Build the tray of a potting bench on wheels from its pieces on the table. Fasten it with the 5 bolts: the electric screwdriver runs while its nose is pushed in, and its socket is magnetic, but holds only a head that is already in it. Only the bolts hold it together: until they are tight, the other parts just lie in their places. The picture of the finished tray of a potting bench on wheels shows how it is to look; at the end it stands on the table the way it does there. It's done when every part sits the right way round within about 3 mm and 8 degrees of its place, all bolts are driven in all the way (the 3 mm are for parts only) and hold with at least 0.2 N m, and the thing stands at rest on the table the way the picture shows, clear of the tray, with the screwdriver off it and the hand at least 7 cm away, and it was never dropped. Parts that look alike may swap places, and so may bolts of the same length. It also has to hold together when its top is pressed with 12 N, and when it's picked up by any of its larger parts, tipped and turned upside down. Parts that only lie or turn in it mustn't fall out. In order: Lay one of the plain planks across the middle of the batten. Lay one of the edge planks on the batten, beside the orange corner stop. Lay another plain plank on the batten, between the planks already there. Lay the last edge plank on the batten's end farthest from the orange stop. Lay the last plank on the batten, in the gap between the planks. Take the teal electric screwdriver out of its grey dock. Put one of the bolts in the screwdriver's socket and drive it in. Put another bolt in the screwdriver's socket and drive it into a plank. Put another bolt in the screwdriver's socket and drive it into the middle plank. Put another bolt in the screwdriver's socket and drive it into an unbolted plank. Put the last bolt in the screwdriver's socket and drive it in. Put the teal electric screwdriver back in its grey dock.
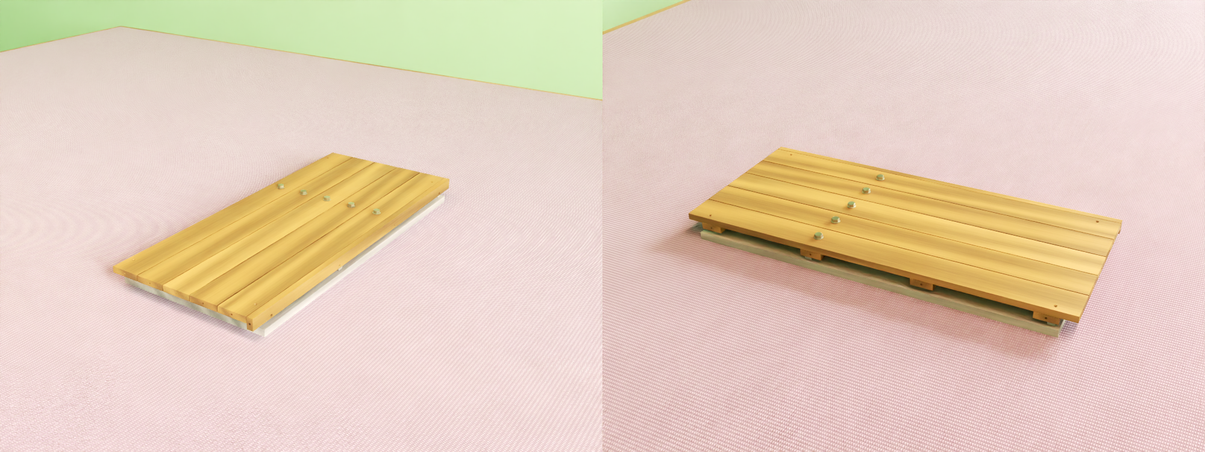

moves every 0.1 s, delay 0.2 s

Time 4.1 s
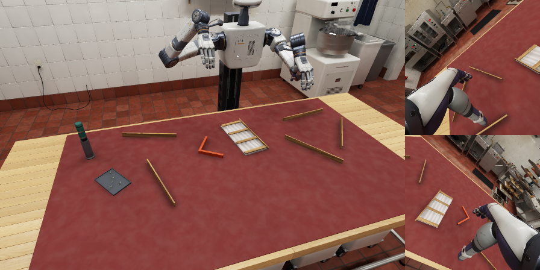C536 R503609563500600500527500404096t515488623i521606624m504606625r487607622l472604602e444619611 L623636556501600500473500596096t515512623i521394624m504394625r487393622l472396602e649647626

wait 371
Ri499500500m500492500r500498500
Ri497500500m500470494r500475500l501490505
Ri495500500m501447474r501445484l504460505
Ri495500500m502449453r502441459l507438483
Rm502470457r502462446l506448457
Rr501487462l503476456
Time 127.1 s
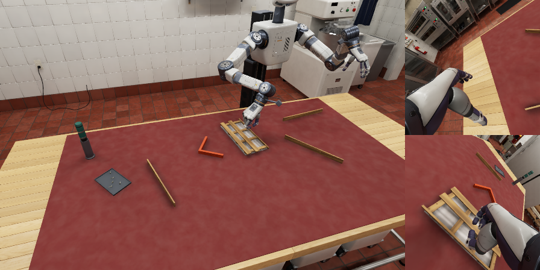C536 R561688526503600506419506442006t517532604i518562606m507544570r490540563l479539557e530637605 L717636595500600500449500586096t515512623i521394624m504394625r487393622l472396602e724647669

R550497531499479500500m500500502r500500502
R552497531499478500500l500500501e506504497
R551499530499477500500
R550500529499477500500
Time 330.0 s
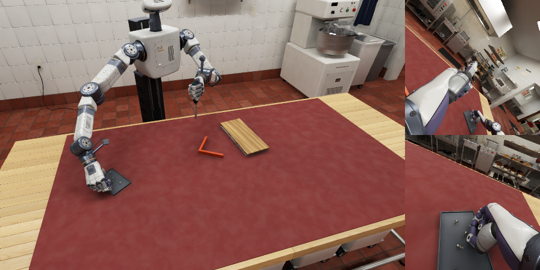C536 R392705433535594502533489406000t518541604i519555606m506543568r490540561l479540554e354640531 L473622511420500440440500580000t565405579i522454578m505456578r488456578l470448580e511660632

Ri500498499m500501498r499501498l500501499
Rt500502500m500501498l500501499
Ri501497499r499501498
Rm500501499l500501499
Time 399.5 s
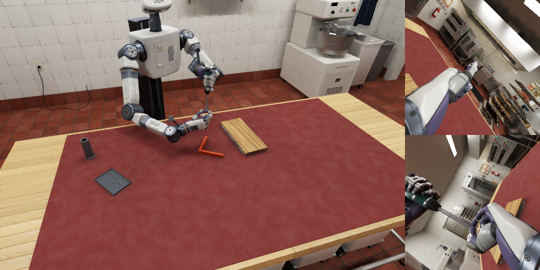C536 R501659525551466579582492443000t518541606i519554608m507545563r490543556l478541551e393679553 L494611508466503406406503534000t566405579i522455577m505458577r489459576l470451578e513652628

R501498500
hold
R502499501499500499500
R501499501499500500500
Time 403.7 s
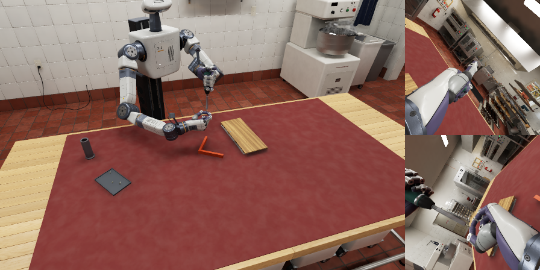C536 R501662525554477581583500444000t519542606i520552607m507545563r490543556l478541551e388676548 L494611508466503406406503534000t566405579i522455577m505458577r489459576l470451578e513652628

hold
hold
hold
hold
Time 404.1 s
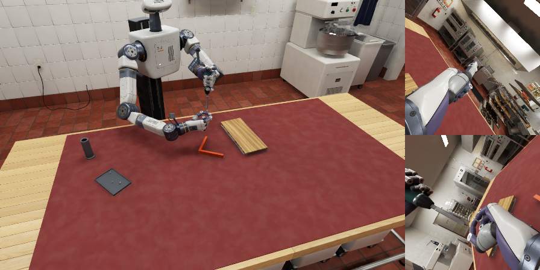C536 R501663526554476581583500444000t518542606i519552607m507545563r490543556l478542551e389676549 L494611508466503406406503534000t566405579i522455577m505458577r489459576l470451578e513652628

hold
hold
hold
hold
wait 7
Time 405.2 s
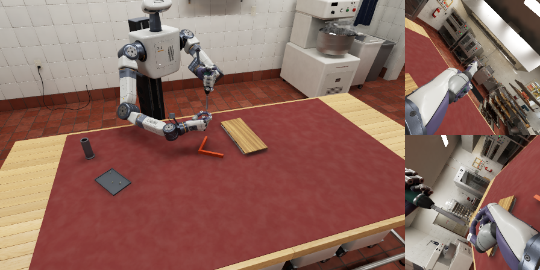C536 R501662525554477581583500444000t518542606i519552607m507545563r490543556l478542551e389676549 L494611508466503406406503534000t566405579i522455577m505458577r489459576l470451578e513652628

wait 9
Rt500503498i501497499l500499500
R500501501t500499499i500501500m500499503r500499502l501498502
R499502500t499492502i499507501m500499507r500498507l502497504
R497503498t499490501i498510501m500498508r500498505l501498507
R495504493r500499503
R493506487m500500502r500500502
R491508483500500501500m499500502l500500502 L502501501
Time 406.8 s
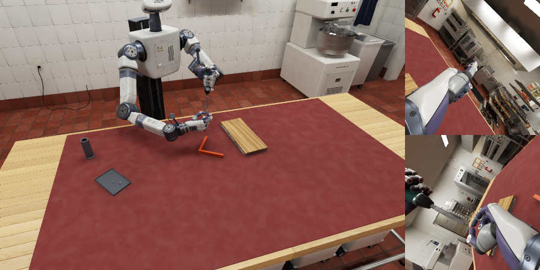C536 R501663525554477581583500444000t517536607i518558608m507543569r490541561l479539555e389676549 L494611508466503406406503534000t566405579i522455577m505458577r489459576l470451578e513652628

R490509483500501504500r500500502 L506504503
R491511485499503509500m500500502r500500502 L512509506500499500500
R494514487499505513500m500501502r500500502 L518514507
R496516489499506516500r500500502 L524519509500497500500
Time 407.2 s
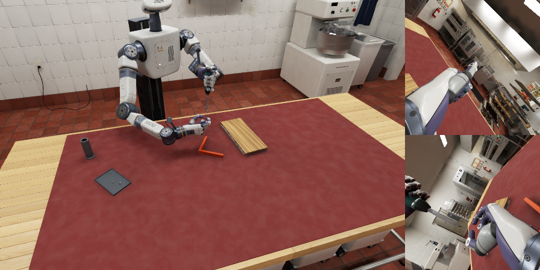C536 R498666520555477580583501444005t517532607i518562608m506543572r490540564l478539559e388675547 L495612508466503406406503534000t566405579i522455577m505458577r489459576l470451578e514653629

R499516491500507518500 L532522511500495500500e507514519
R502515493500507519500 L537525512499493500500
R504515493501507518500 L542528513498492499500e504517522
R504515493501506516500 L542531513498491499500
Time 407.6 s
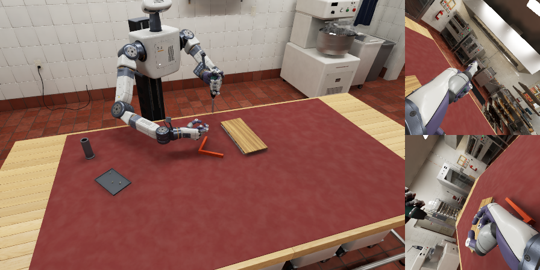C536 R496673515564490576576517438006t517532607i518562608m506543574r490540566l478539560e381671544 L504619511470502405405502530000t566405579i522455577m505458577r489459576l470451578e515658634

R503515494501504513500 L543531514499490499500e499518520
R502512496500503509500 L541532514499491500500
R501507497 L538532514499492500500e497516517
L534532512499493500500
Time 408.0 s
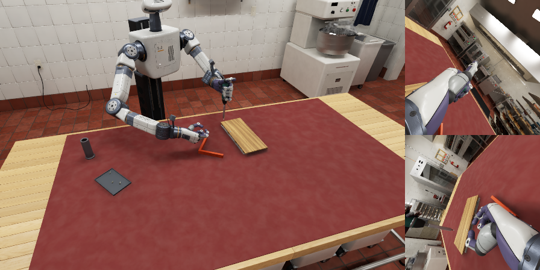C536 R498678512571503571566532432006t517532607i518563608m506543574r490540566l478539560e378665538 L519629516479500402402504521000t566405579i522455577m505458577r489459576l470451578e516665642

L527528510499495500500e495511512
L518525506500497500500
L510520503
L503515501
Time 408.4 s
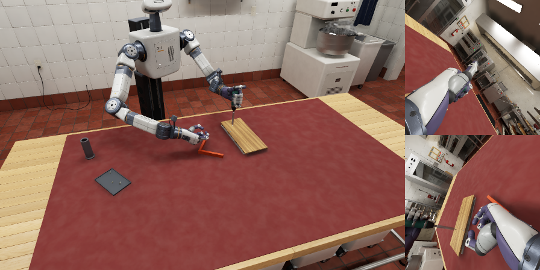C536 R498681511572507569563536431006t517532607i518563608m506543574r490540566l478539560e378664538 L535643521490498401401504510000t566405579i522455577m505458577r489459576l470451578e514671649

L500508500
hold
hold
hold
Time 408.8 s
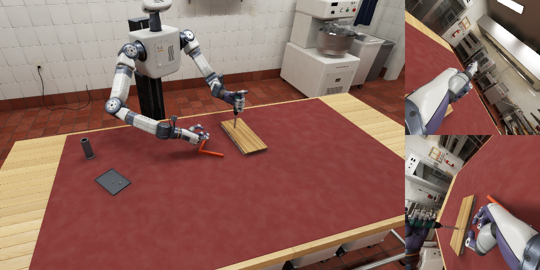C536 R498681511572507569563536431006t517532607i518563608m506543574r490540566l478539560e378664538 L538649521491498400400504509000t566405579i522455577m505458577r489459576l470451578e512674650

hold
hold
hold
hold
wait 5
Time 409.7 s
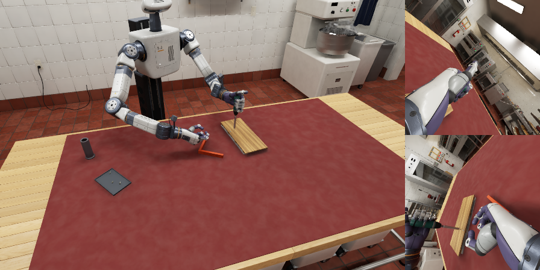C536 R498681511572507569563536431006t517532607i518563608m506543574r490540566l478539560e378664538 L538649521491498400400504509000t566405579i522455577m505458577r489459576l470451578e512674650

hold
hold
hold
hold
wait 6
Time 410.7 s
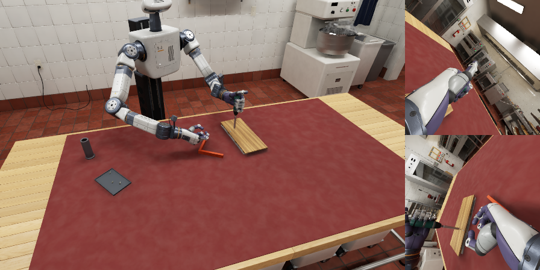C536 R498681511572507569563536431006t517532607i518563608m506543574r490540566l478539560e378664538 L538649521491498400400504509000t566405579i522455577m505458577r489459576l470451578e512674650

hold
hold
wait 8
L500500501
L499500501
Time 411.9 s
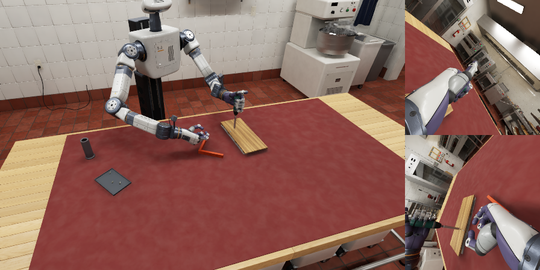C536 R498681511572507569563536431006t517532607i518563608m506543574r490540566l478539560e378664538 L538649521491498400400504509000t566405579i522455577m505458577r489459576l470451578e512674650

hold
L499500500
L500501500
hold
L500501500e502500500
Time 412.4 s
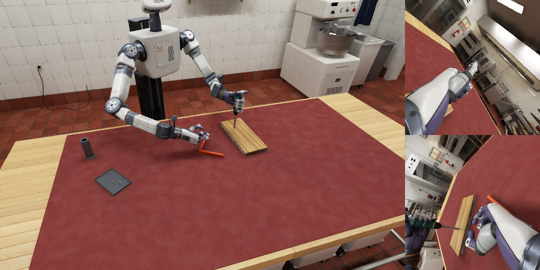C536 R498681511572507569563536431006t517532607i518563608m506543574r490540566l478539560e378664538 L538649522491498400400504509000t566405579i522455577m505458577r489459576l470451578e512674650

hold
hold
hold
hold
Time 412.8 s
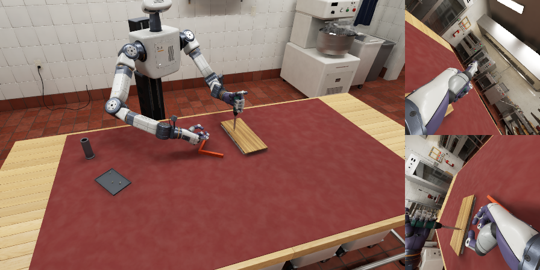C536 R498681511572507569563536431006t517532607i518563608m506543574r490540566l478539560e378664538 L538650522491498400400504509000t566405579i522455577m505458577r489459576l470451578e512674650

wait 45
R498500499t500501499i500499499 L500501500
R492500495499501501500t501504498i501496498m500500498r500500498l501500499 L501506500
R484501490498502502500t501505498i501495498m500500497r500500497l501500497e486493497 L501509500
R477501485497504502500m500500497 L500512500
R472502480497506503500t500503499i500497499m500500497r500500497l501500497 L500513500r500500496e495504501
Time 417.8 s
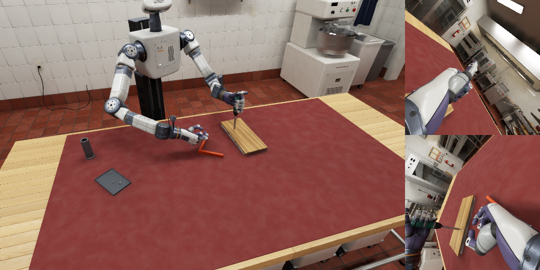C536 R497681510572508569562536430003t518534606i518560607m506543573r490540565l479539559e377664537 L538650522491498400400505509000t566405579i522455577m505458577r489459576l470452578e511674650

R467501476495508505500t499497502i499502502m500500502r500500502l500500502 L501515499
R462500474493510507500m500500502r500500502l500500502 L500511500
R461500475492512509500 L500510500
R463502475493513510500t500499500i500501500m500500502r500500502l500500501
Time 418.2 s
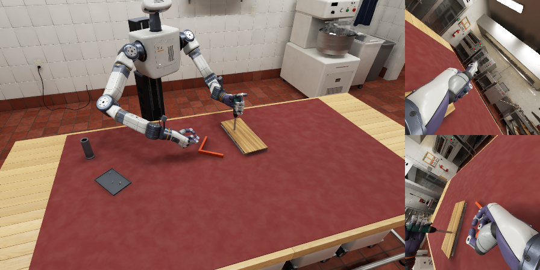C536 R485682502577516561554535423000t518536606i518559607m506543571r490540564l479539557e367660537 L538653521491498400401505509000t566405579i522455577m505458577r489459576l470451578e510675650

R465502476493513510500l500500501e467462493
R465502475493514511500
R466501476493514511500 L502509500
R468500477493514512500
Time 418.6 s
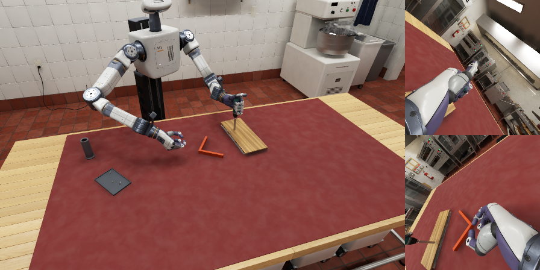C536 R470683492584532545535532412003t517534606i518561608m506543574r490540566l479539559e353648535 L537653521491499400401506509000t566405579i522455577m505458577r489459576l470451578e510675650

R470501479494514512500
R471502479495515513500
R470504479496515513500
R470503478496515513500
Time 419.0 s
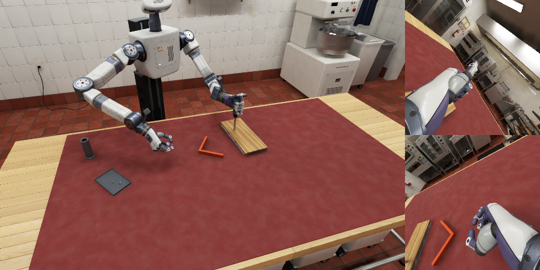C536 R457683483584548525513528405003t517534606i518561608m506543574r490540566l479539559e345634533 L537653521491499400401505509000t566405579i522455577m505458577r489459576l470451578e510675650

R470501478496515513500
R472501479497515513500 L503509501
R472501479498514514500
R472502478499514514500
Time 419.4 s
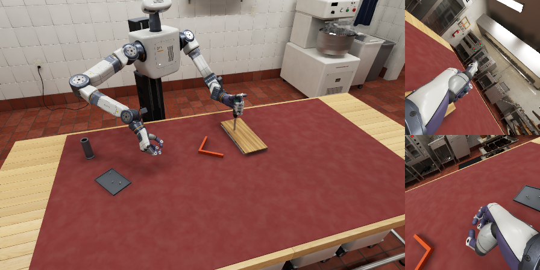C536 R445684474577563506489523403003t517534606i518561608m506543574r490540566l479539559e341630535 L537653521491499400401505509000t566405579i522455577m505458577r489459576l470451578e510675650

R472502477499515514500 L502509500
R472503477500515514500
R471503477501514513500
R470504477501514513500
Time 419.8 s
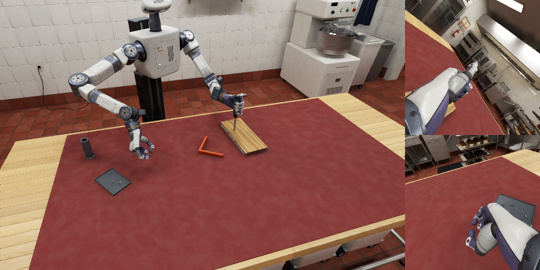C536 R433685465564576490466517407003t517534606i518561608m506543574r490540566l479539559e340629535 L537654521491499400401505509000t566405579i522455577m505458577r489459576l470451578e510675650

R468503476502514513500
R466503474502514513500
R464504473503513513500
R463508473503512512500
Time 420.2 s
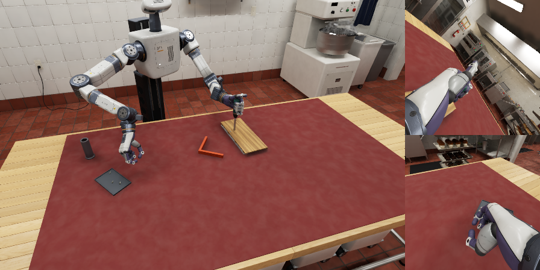C536 R420686456547586482447511416003t517534606i518561608m506543574r490540566l479539559e342630534 L537654521491499400401505509000t566405579i522455577m505458577r489459576l470451578e510675650

R464512473503510510500
R469517476502508508500e510504496
R477522481501506505500 L502508500
R487525488501503503500 Le496503501
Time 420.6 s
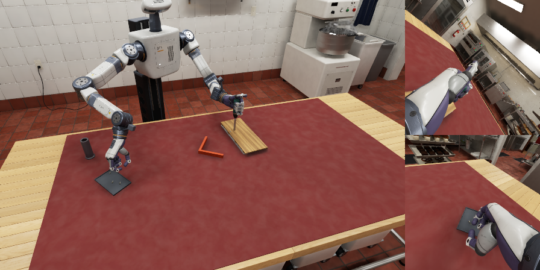C536 R404690446531593479434506425003t517534606i518561608m506543574r490540566l479539559e346632532 L538654521491499400401505509000t566405579i522455577m505458577r489459576l470451578e510675650

R494523494 L503508501
R498516497
R500508499 L502508501
R501503499 L501508501
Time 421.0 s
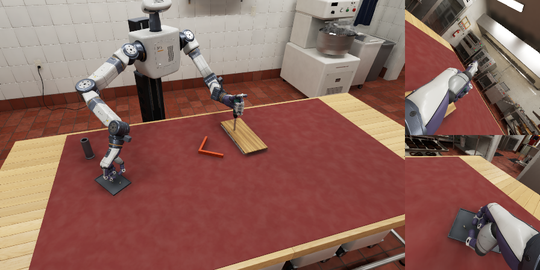C536 R399699442527594480431505428003t517534606i518561608m506543574r490540566l479539559e349635531 L538654521491499400401505509000t566405579i522455577m505458577r489459576l470451578e510675650

hold
L501508501
hold
L501508500
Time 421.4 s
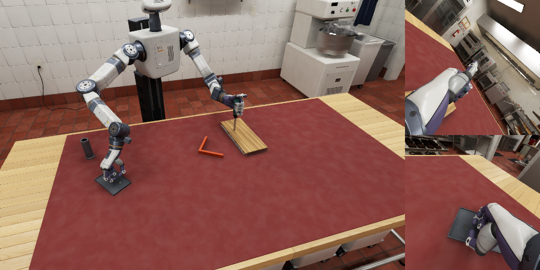C536 R399700442527594479431504428003t517534606i518561608m506543574r490540566l479539559e350636531 L538654521491499400401505509000t566405579i522455577m505458577r489459576l470451578e510675650

hold
hold
hold
hold
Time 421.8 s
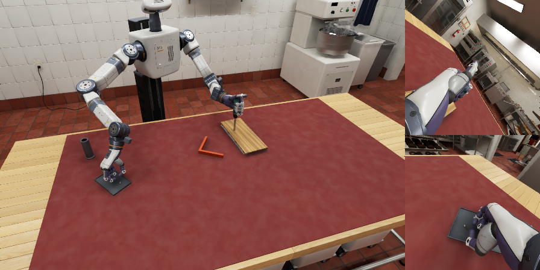C536 R399700442527594479431504428003t517534606i518561608m506543574r490540566l479539559e350636531 L537654521491499400401505509000t566405579i522455577m505458577r489459576l470451578e510675650

L502508501
hold
L502508500
hold
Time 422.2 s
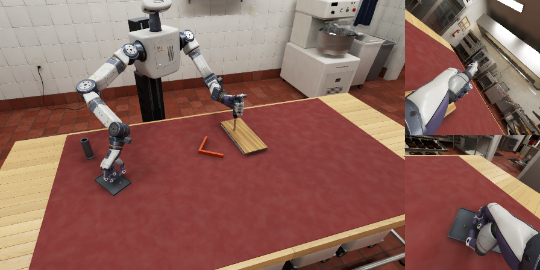C536 R399700442527594479431504428003t517534606i518561608m506543574r490540566l479539559e350636531 L537654521491499400401505509000t566405579i522455577m505458577r489459576l470451578e510675650

hold
Ll501501499
L502509501
L502508501
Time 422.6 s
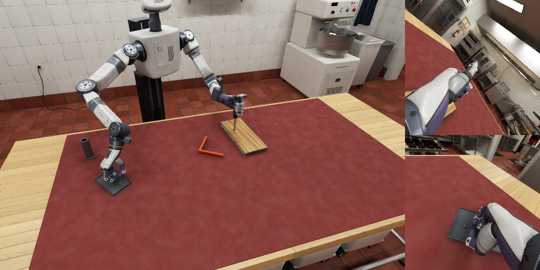C536 R399700442527594479431504428003t517534606i518561608m506543574r490540566l479539559e350636531 L538654521491499400401505509000t566406579i522454578m505457577r489459576l470451578e510675650

L502505501
L501503501
L501500500e499501501
L501500500
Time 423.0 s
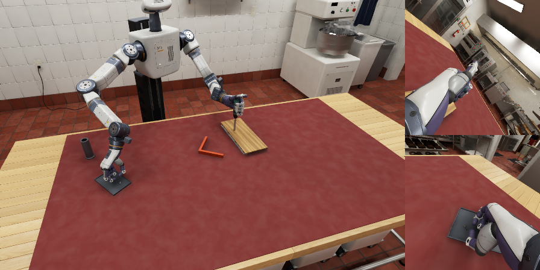C536 R399700442527594479431504428003t517534606i518561608m506543574r490540566l479539559e350636531 L538654521491499400401505509000t566406579i522454577m505457577r489459576l471452578e510675650

hold
hold
hold
L500503501
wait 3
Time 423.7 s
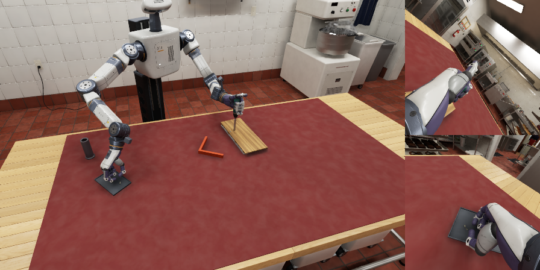C536 R399700441527594479431504428003t517534606i518561608m506543574r490540566l479539559e350636531 L538653521491498400401505509000t566406579i522455577m505458577r489459576l471452578e510675650

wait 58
R502502499500510500500t500502499i500498499r500500499
R505505497500527500500t501504498i501496498m500500498r500500497l500501498
R508507495499531500500t501505498i501495498m500500497l501500497
R508507495499520501500m500500497r500500497l501500497
